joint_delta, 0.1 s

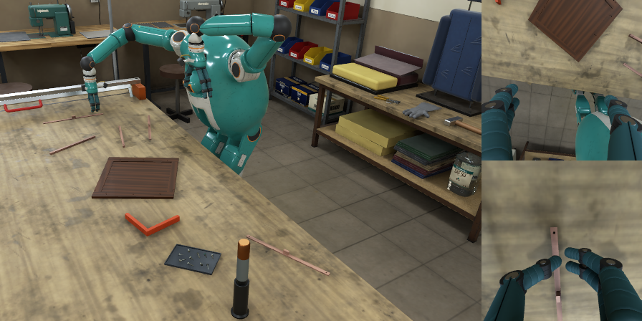R joints 73 88 -73 91 97 -66 -64, 470 -452 40, 0 4 -100, 11 99 4, 4, tips 0 -9 139, 12 12 143, -12 13 143. L joints 20 131 22 121 -46 85 -47, 330 290 339, 0 0 -100, 0 -100 0, 126, tips 0 75 145, 12 -74 147, -12 -74 147. Torso joints 435. Base. Camera 1231 1648 890, -57 -68 -47, -78 62 5

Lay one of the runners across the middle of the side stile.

R490478500453506509472496t500510497i500490498m500489498 L501499500500500501500500 B500500500
